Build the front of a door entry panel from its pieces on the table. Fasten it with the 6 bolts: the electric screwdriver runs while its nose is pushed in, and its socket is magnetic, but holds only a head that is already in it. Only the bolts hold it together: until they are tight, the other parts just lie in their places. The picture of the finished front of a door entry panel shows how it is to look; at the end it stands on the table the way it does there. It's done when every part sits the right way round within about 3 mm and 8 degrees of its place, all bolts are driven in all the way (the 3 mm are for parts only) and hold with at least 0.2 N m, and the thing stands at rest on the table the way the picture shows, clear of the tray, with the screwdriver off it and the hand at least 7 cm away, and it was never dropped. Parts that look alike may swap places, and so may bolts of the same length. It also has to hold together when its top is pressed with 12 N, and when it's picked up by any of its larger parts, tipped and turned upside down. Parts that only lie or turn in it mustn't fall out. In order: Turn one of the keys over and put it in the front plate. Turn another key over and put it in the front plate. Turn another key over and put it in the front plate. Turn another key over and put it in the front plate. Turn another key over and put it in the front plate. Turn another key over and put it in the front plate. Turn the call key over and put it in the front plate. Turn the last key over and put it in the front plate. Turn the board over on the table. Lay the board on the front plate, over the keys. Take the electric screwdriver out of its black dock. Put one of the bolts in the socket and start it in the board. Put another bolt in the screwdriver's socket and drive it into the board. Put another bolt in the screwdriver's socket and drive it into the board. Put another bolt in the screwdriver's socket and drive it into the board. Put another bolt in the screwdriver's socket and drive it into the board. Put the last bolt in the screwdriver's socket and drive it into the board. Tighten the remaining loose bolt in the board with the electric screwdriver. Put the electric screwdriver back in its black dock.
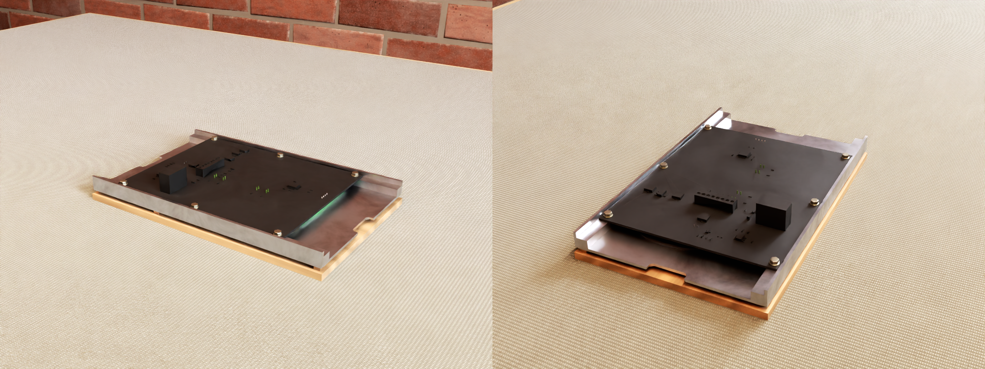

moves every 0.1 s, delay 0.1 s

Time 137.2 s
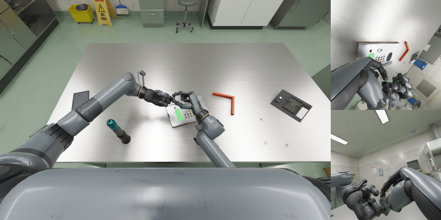C560 R513623340414534539513441580002t516533624i525559625m506544567r487542559e581614221 L508624340585466461459409490004t517469608i525439609m506457568r487459560e409598280 E500560

R513503497502495496500 L480498503503499500500m500500505r500500505e488494497
R517509496505489492500 L474492500508498501500r500500503
R519514496508484487500e539485523 L472487497517496503500
R519517497509481484500 L472485494525494504500r500500501
R518519498509479481500 L473483492528494504500m500500501
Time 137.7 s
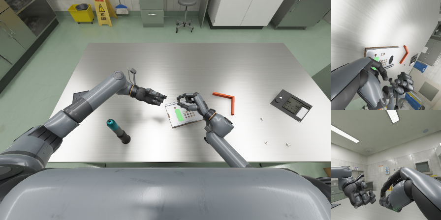C560 R521628337415547524484433573002t516533624i525559625m506544567r487542559e598607230 L494620339589479459464413467004t517469608i525439609m506457574r487460566e397593272 E500560

R517519499510479479500 L473483491528494504500
R515518500509480479500 L473483492529494504500
R513516500508481478500 L472484492529494504500
R510515500508481477500 L472484492529494504500
R507515500508482476500 L472485492529494504500
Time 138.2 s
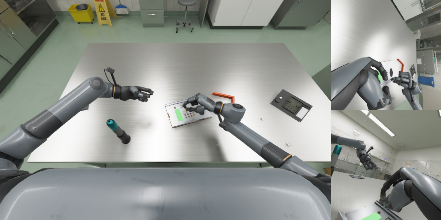C560 R530639336434575506435440546002t516533624i525559625m506544567r487542559e612594249 L479612335594509467478442422004t517469608i525439609m506457575r487460567e384586253 E500560

R504513501507483475500 L472487492529495504500
R502511501505483475500 L471489492529495503500
R499509501504484475500e504474537 L471491493529495503500
R497508501503485475500 L472494495528496503500
R495506501502487477500 L474496497525497502500
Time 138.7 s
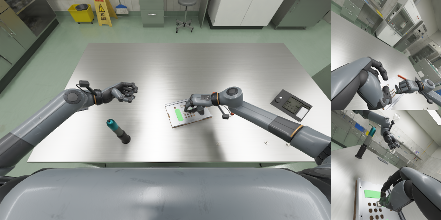C560 R531645337470595501406470519002t516533624i525559625m506544567r487542559e616580269 L465608332595529484488485402004t517469608i525439609m506457575r487460567e383585231 E500560

R494505502501489481500 L478499498521497501500
R493504502500491485500 L484501499517498501500
R493505501500493489500 L489502500514499501500
R495509501500497494500 L493501500510500500500
R497511501500499498500 L496501500507500500500
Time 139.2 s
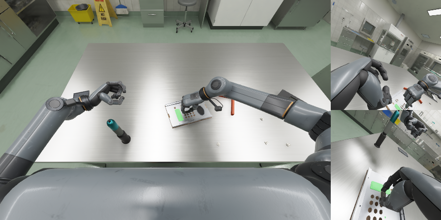C560 R529649337499600500400499502002t516533624i525559625m506544567r487542559e612575282 L456608332594534499492519402004t517469608i525439609m506457575r487460567e392594221 E500560

L498501500504500500500
R499502500 L500500500
hold
L500500500
hold
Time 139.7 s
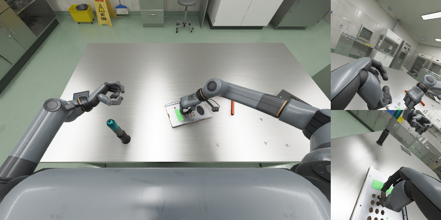C560 R528651337500600500400500502002t516533624i525559625m506544567r487542559e611576282 L455608332594534501492524403004t517469608i525439609m506457575r487460567e393596221 E500560

hold
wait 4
R501503499500497500500
R501505499500494500500
R500505499
R499504500500498499500
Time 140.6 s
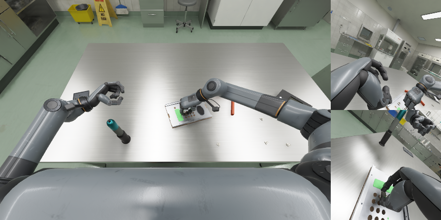C560 R529653337500600500400500496002t516533624i525559625m506544567r487542559e610577283 L455608332594534501492524403004t517469608i525439609m506457575r487460567e393596221 E500560

R500504500
R500502500500500500500
hold
R500500500
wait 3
Rt501503499i500497499
Rt500499500i500499500
